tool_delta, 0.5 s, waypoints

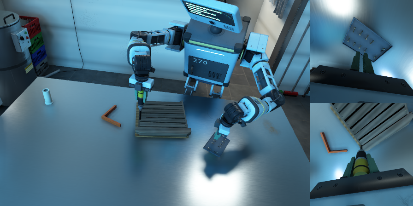R -19 715 919, 0 100 0, 93 0 -36, 32. L 395 877 841, -12 98 16, -28 12 -95, 11. Base. Camera 937, 5 63 78, 100 -7 0

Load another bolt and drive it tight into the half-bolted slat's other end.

R500500499500500500482 L521520515489520540500 B500500500
